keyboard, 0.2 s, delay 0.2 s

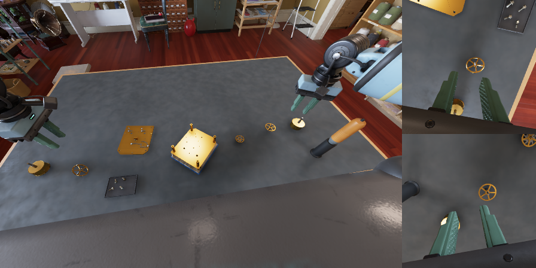R 376 392 392, -1 100 -1, -94 -1 34, 32. L -461 386 249, 0 100 0, 9 0 -100, 32. Camera 591, 0 82 57, 100 0 0

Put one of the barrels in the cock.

R> d34 f20 w21 e4 L> a38 f14 s4 q13
